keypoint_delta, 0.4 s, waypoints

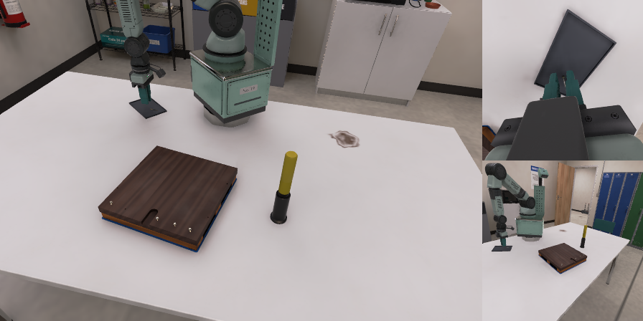R -351 635 1111, 0 100 0, 17 0 98, 15. Camera 684, 4 65 76, 100 -5 0

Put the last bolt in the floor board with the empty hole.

R508534499498500499498501499
